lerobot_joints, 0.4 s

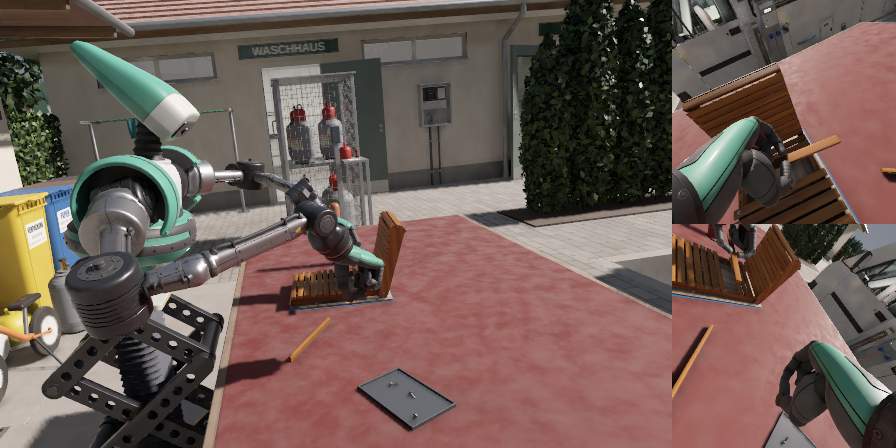R joints 24 73 -11 114 85 -63 -14, 488 -303 123, 1 0 -100, 77 63 1, 0, tips 17 41 106, 20 49 107, 7 45 64, -10 42 57, -22 41 52. L joints 92 49 -92 118 51 -55 80, 512 36 110, -3 -33 -94, -99 12 -1, 2, tips 18 -33 107, 19 -57 108, 7 -44 67, -10 -41 59, -21 -40 54. Torso joints 198. Base. Camera 359 -1144 481, 12 97 -22, 99 -14 -9
{"right_j1.pos": 24.2, "right_j2.pos": 73.0, "right_j3.pos": -11.1, "right_j4.pos": 113.7, "right_j5.pos": 84.8, "right_j6.pos": -63.0, "right_j7.pos": -14.4, "right_grip.pos": 0, "right_thumb_x.pos": 17.5, "right_thumb_y.pos": 41.3, "right_thumb_z.pos": 105.7, "right_index_x.pos": 19.6, "right_index_y.pos": 49.2, "right_index_z.pos": 106.9, "right_middle_x.pos": 6.9, "right_middle_y.pos": 44.6, "right_middle_z.pos": 63.9, "right_ring_x.pos": -10.4, "right_ring_y.pos": 42.4, "right_ring_z.pos": 56.7, "right_little_x.pos": -21.8, "right_little_y.pos": 41.2, "right_little_z.pos": 51.8, "left_j1.pos": 92.3, "left_j2.pos": 49.1, "left_j3.pos": -92.2, "left_j4.pos": 117.8, "left_j5.pos": 51.0, "left_j6.pos": -54.6, "left_j7.pos": 79.8, "left_grip.pos": 2, "left_thumb_x.pos": 17.5, "left_thumb_y.pos": -33.3, "left_thumb_z.pos": 106.9, "left_index_x.pos": 18.8, "left_index_y.pos": -56.8, "left_index_z.pos": 108.1, "left_middle_x.pos": 6.7, "left_middle_y.pos": -44.3, "left_middle_z.pos": 66.6, "left_ring_x.pos": -9.7, "left_ring_y.pos": -41.2, "left_ring_z.pos": 59.2, "left_little_x.pos": -21.3, "left_little_y.pos": -40.3, "left_little_z.pos": 53.9, "t1.pos": 197.8, "forward.pos": 0.0, "left.pos": 0.0, "turn_left.pos": 0.0}

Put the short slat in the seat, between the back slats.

{"right_j1.pos": 24.4, "right_j2.pos": 73.4, "right_j3.pos": -10.6, "right_j4.pos": 114.0, "right_j5.pos": 85.2, "right_j6.pos": -63.2, "right_j7.pos": -14.2, "right_grip.pos": 0, "right_thumb_x.pos": 17.8, "right_thumb_y.pos": 45.1, "right_thumb_z.pos": 103.6, "right_index_x.pos": 20.0, "right_index_y.pos": 46.6, "right_index_z.pos": 105.5, "right_middle_x.pos": 6.9, "right_middle_y.pos": 43.9, "right_middle_z.pos": 63.6, "right_ring_x.pos": -10.4, "right_ring_y.pos": 42.4, "right_ring_z.pos": 56.8, "right_little_x.pos": -21.8, "right_little_y.pos": 41.1, "right_little_z.pos": 51.8, "left_j1.pos": 90.1, "left_j2.pos": 53.1, "left_j3.pos": -95.9, "left_j4.pos": 115.0, "left_j5.pos": 48.5, "left_j6.pos": -47.9, "left_j7.pos": 77.6, "left_grip.pos": 0, "left_thumb_x.pos": 17.8, "left_thumb_y.pos": -36.0, "left_thumb_z.pos": 104.7, "left_index_x.pos": 19.4, "left_index_y.pos": -52.7, "left_index_z.pos": 106.0, "left_middle_x.pos": 6.7, "left_middle_y.pos": -44.4, "left_middle_z.pos": 66.7, "left_ring_x.pos": -9.7, "left_ring_y.pos": -41.2, "left_ring_z.pos": 59.5, "left_little_x.pos": -21.2, "left_little_y.pos": -40.3, "left_little_z.pos": 53.8, "t1.pos": 194.7, "forward.pos": 0.1, "left.pos": -0.1, "turn_left.pos": 0.0}
